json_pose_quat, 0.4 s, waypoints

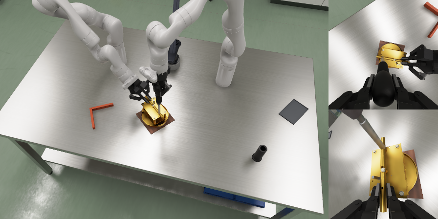R 371 -49 117, 11 63 -77, 69 -60 -40, 11. L 433 38 291, 2 -3 -100, -50 -87 1, 34. Camera 1139 258 1235, -54 -15 -83, -25 97 -1
{"right": {"position": [0.371, -0.049, 0.117], "rotation": [0.293, -0.879, -0.334, -0.172], "gripper": 0.011}, "left": {"position": [0.433, 0.038, 0.291], "rotation": [0.011, 0.966, -0.257, 0.016], "gripper": 0.034}}

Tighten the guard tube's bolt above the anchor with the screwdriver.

{"right": {"position": [0.371, -0.048, 0.117], "gripper": 0.000}, "left": {"position": [0.433, 0.038, 0.286], "rotation": [0.013, 0.966, -0.256, 0.015], "gripper": 0.024}}
